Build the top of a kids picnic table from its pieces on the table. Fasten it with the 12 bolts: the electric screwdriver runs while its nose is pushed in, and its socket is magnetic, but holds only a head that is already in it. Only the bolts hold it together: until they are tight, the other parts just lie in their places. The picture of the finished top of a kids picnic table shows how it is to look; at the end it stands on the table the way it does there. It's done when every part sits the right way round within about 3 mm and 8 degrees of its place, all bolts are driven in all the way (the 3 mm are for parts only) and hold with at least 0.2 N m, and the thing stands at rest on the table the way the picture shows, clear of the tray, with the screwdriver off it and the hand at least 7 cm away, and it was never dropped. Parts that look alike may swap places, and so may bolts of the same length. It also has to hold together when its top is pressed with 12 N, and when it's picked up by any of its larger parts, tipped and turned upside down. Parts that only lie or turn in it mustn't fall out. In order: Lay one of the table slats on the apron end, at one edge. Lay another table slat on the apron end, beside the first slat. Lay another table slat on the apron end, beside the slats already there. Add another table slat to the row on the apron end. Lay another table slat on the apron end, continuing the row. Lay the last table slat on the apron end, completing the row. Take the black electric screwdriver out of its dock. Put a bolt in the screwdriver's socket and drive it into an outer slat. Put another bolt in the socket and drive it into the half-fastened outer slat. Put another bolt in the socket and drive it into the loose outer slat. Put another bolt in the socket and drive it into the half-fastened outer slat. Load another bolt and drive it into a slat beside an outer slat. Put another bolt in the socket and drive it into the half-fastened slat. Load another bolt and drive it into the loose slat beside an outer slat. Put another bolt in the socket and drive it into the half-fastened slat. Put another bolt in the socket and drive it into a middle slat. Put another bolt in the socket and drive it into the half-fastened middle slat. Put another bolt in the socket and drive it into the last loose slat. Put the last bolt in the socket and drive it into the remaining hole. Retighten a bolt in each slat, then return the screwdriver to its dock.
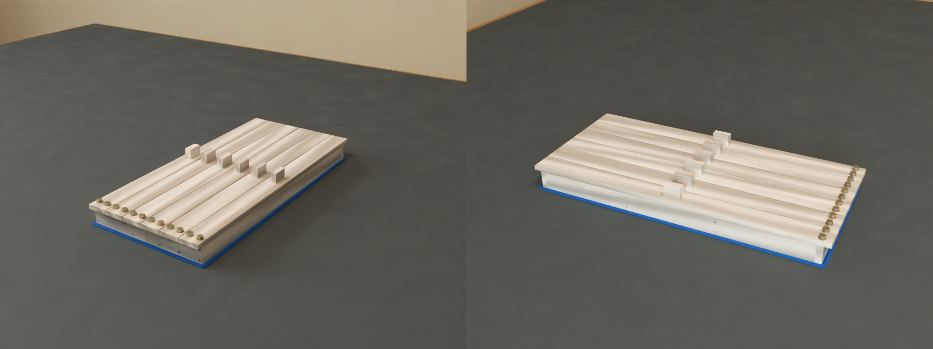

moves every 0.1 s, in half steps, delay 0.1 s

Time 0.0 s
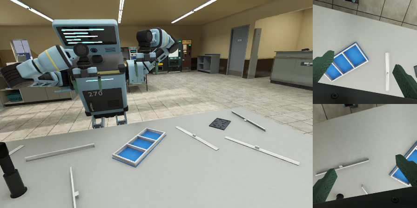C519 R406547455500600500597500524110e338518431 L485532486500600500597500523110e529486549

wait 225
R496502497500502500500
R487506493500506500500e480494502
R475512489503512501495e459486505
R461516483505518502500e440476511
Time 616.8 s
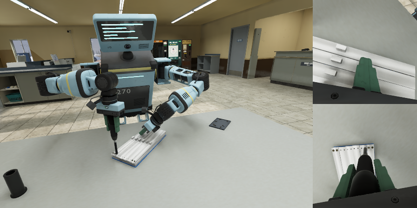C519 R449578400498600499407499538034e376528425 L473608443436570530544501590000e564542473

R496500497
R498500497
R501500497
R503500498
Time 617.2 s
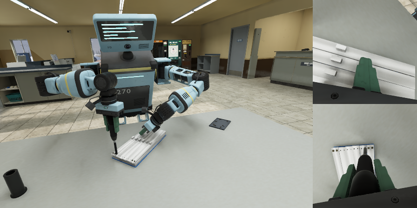C519 R448578400499600500407499537034e376529425 L473607443436570530544501590000e564542473

hold
R503500501
R502500503
hold
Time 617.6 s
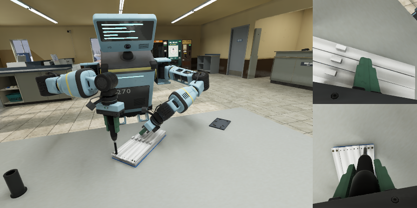C519 R449578400498600500407498538034e377528425 L473607443436570530544501590000e564542473

R499500503
R498500501
R497500499
hold
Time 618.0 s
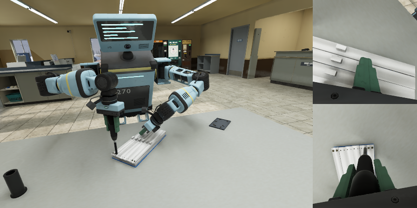C519 R448578400498600499407499538034e376528425 L473607443436570530544501590000e564542473

R499500498 L500502500
L500504500
R502500499 L500504500
L500504500
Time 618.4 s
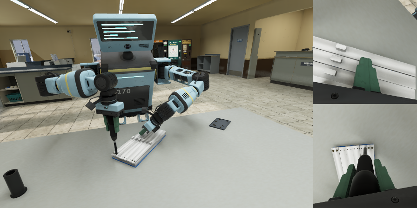C519 R448578400499600500407499537034e376529425 L473608443436570530544501590000e564542473

L500504500
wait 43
R500502500
R500506500
R500508500
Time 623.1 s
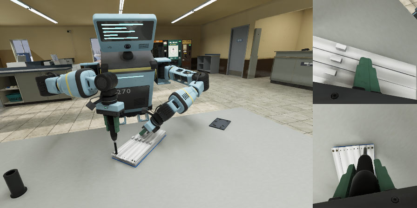C519 R448578400499600499407499537034e377529425 L473608443435570530544501590000e564542473

R500508500
R500508500
R500510500
hold
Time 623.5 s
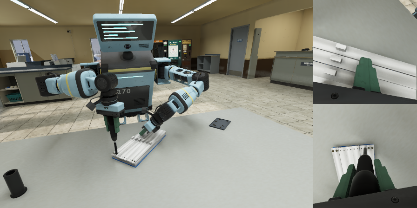C519 R448579400498600499407499538034e376529425 L473608443435570530544501590000e564542473

R500510500
hold
hold
hold
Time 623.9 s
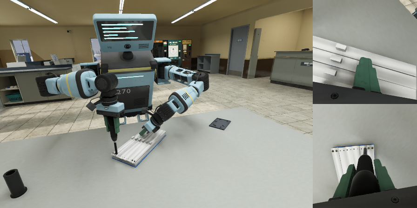C519 R448579400498600499407499538034e376529425 L473608443435570530544501590000e564542473

R500510500
hold
R500510500
hold
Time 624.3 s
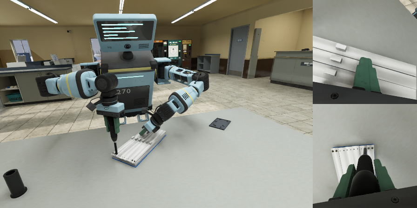C519 R448579400498600499407499538034e376529425 L473608443435570530544501590000e564542473

R500510500
hold
R500510500
hold
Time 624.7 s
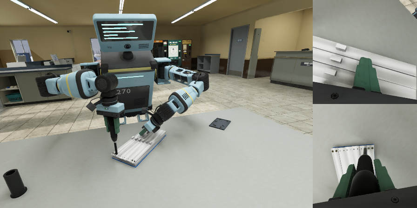C519 R448579400498600499407499538034e376529425 L473608443435570530544501590000e564542473

R500510500
hold
R500512500
hold
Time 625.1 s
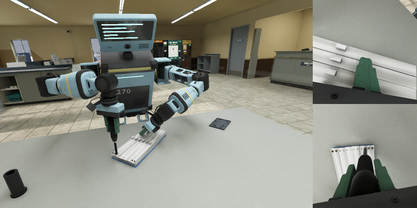C519 R448580400498600499407499538034e376529425 L473608443435570530544501590000e564542473

hold
hold
hold
hold
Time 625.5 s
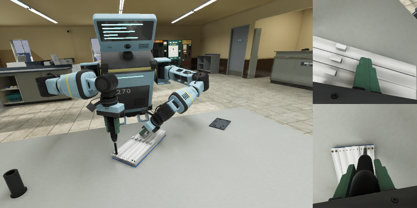C519 R448580400498600499407499538034e376529425 L473608443435570530544501590000e564542473

hold
hold
R500510500
hold
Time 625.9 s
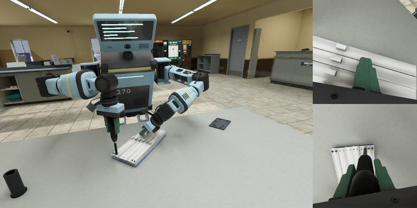C519 R448580400498600499407499538034e376529425 L473608443435570530544501590000e564542473

R500512500
hold
hold
hold
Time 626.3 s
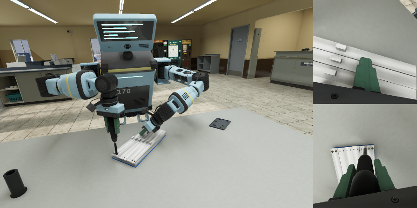C519 R448580400498600499407499538034e376530425 L473608443435570530544501590000e564542473

hold
hold
hold
hold
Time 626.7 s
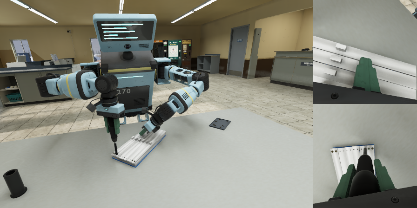C519 R448580400498600499407499538034e376530425 L473608443435570530544501590000e564542473

R500512500
hold
hold
hold
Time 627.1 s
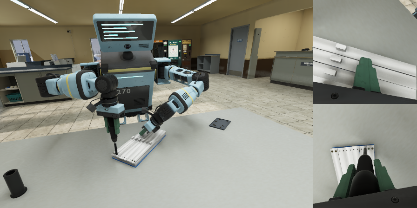C519 R448580400498600499407499537034e376530425 L473608443435570530544501590000e564542473

hold
hold
hold
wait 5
Re511598503
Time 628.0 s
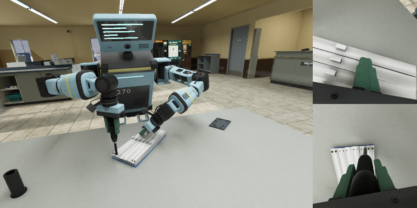C519 R448580400498600499407499538034e376530425 L473608443435570530544501590000e564542473

hold
hold
R498512497
R499510498
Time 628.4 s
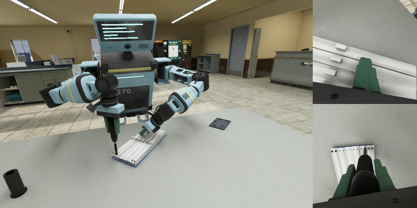C519 R448580400499600500407499537034e378541426 L473608443435570530544501590000e564542473

hold
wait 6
R501508497
R501502497
R499494498e497482499
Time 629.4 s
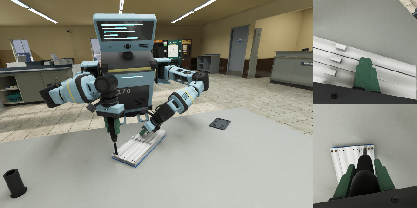C519 R448580400499600500407499537034e378541426 L473608443435570530544501590000e564542473

R502480499e495468498
R503468498 L500500500
R508450498497500499500e505456497 L502490503
R511450499e506450499 L509474504499502498500
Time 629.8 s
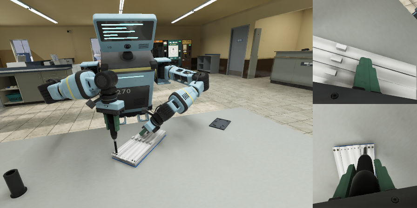C519 R449575400499600499407499537034e378537425 L473608443436570530544501590000e564542473

R511462499499500498500 L528454505498504497500
R508478498499500498500 L551450508496508493500
R503488498 L578470516493512488500
R500494500 L596490519492516486514
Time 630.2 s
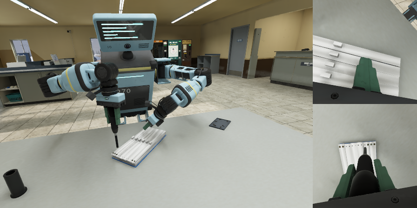C519 R451569400500600498407500537034e380529425 L481599445440574531548502588000e568536475

L607500522491518484506e542474543
L609504522491518484500
L606506521489518485500
L608508520489518485505e535482549
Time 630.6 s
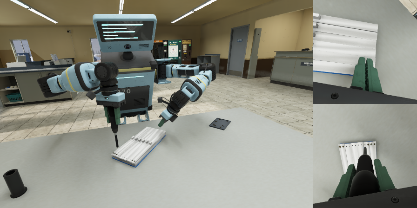C519 R451568400500600498407500538034e380530425 L504599449453582532558502581002e577531485

L608508520488520484500
L608508520488520484500
L607510522489518485500
L608504520488518486504e532490560
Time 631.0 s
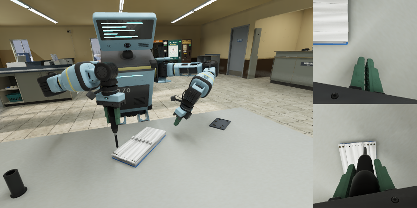C519 R451569400500600498407500538034e379529425 L527601454467589530569502572004e585528497

L609506522486518487500
L609506522486518487500
L607504518486518487500e522498563
L608506517486518487503
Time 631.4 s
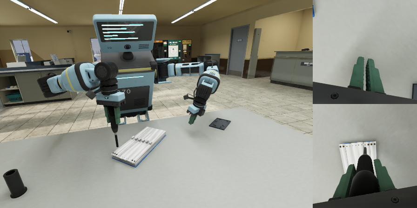C519 R451568400500600498407501537034e380530425 L551602458479595524579502562006e592527511

L608504517484518488500
L608504517485518490500
L609504519485518490500e509504561
L608504517483518491500
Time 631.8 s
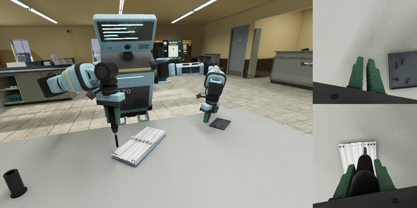C519 R451568400500600498407500537034e380530425 L574603462489598515586502550008e595529525

L607504515483518491500
L601508516483516491500
L586516514486514492500
L566526511490512494505
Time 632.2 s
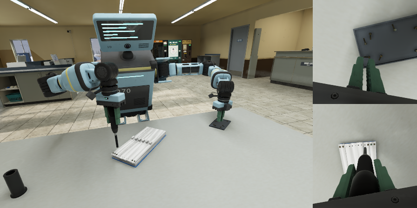C519 R451568400500600498407500537034e379529425 L597604466496600503592502539008e596530537

L538530506494506497500
L515526503496502497497
L503514501
hold
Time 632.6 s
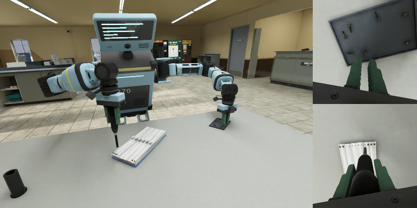C519 R451568400500600498407500538034e379529425 L604610467498600499594502535010e596532540

hold
hold
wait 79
L498504501497500499500
L497508504492500498500
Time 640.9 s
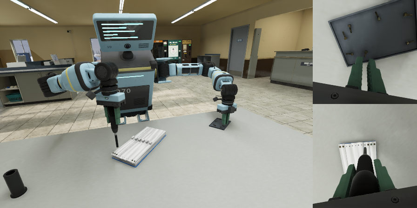C519 R451568400500600498407500537034e379529425 L604610467499600499594502535010e596532540

L496512509486500496500
L496514509485500494500
L497512506488500495500
L499510503
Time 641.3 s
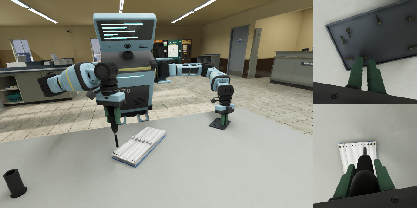C519 R451568400500600498407500537034e379529425 L603613468502599490594502535010e596533546

L500508500497500499500
L500506500
L500504500
L500504500
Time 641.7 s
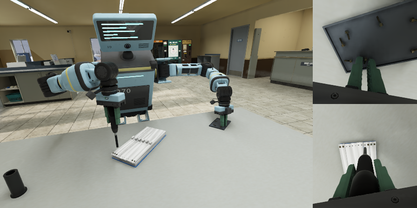C519 R451568400500600498407500538034e379529425 L603614468503599488594502535010e596533547

hold
L500502500
L500502500500500500497
hold
hold
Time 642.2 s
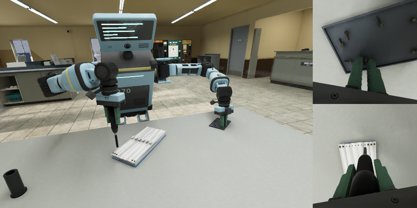C519 R451568400500600498407500537034e379529425 L603615468503599488594501535009e596534547

hold
hold
L496502505500500500497
L493502508
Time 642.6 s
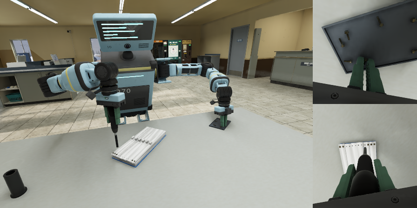C519 R451568400500600498407500537034e379529425 L603615468503599488594502535007e596534547

L492502511
L494502510500500500504
hold
L498500501
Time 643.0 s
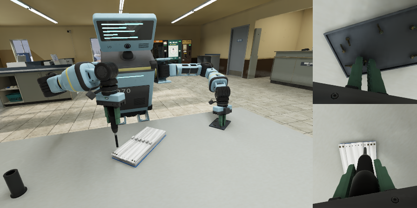C519 R451568400500600498407500537034e379529425 L601615470503599488594501534010e595534549

L499498498503500501500
L501496497506500503500
L503494494512500505500
L503492494515500506500
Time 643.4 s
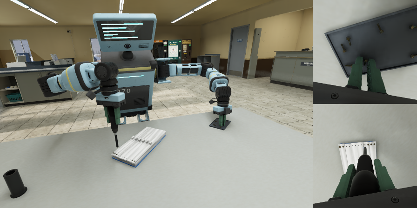C519 R451568400500600498407500537034e379529425 L602615470501600491594502535010e596534548

L502494495512500505500
L501496497508500502500
hold
L500498500
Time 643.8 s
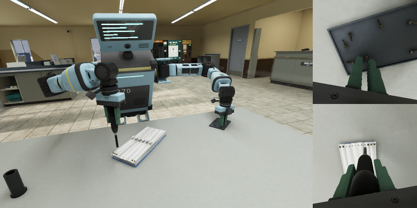C519 R451568400500600498407500537034e379529425 L602614469499600499594502534010e596533542

hold
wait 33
L500500500500496500500
L500500500500492500504
L502502499500486500500
